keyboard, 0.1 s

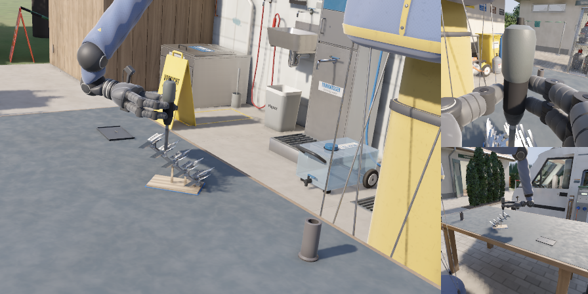R -120 425 1554, 89 10 -45, -45 0 -89, 25, tips 0 -23 176, 15 24 178, -15 24 177. Base. Camera 657, 3 32 95, 100 -8 0

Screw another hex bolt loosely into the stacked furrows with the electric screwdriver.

> d1 x15
